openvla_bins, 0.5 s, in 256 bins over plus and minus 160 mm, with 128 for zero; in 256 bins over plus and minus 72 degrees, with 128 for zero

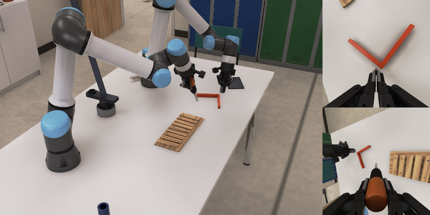R 143 -120 1718, 29 48 83, -39 85 -36, 33. L 353 -108 2015, -16 97 18, -51 -24 83, 2. Camera 1013, -2 -85 -52

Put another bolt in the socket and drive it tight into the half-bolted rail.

128 128 128 128 128 128 44 60 161 78 112 88 139 0
